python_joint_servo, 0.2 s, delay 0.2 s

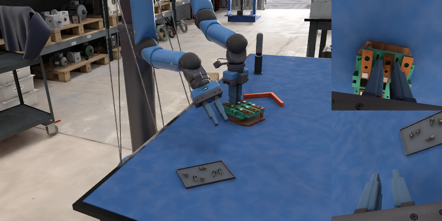R joints 30 -5 102 1 -50 -157, 500 -459 103, 63 -37 -68, -70 -65 -30, 22. L joints -46 33 55 0 -87 20, 456 -177 62, 0 -1 -100, 44 90 -1, 16. Torso joints 716. Base. Camera 846 -1385 559, -47 79 -39, 87 49 -6
right.servo_j([0.530, -0.092, 1.778, 0.015, -0.866, -2.732])
right.gripper.move(0.022)
left.servo_j([-0.803, 0.570, 0.960, 0.009, -1.526, 0.350])
left.gripper.move(0.016)
torso.move(0.716)
base.move(0.000, 0.000, 0.000)

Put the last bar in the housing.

right.servo_j([0.530, -0.092, 1.778, 0.014, -0.866, -2.731])
left.servo_j([-0.806, 0.577, 0.936, 0.007, -1.511, 0.353])
left.gripper.move(0.000)
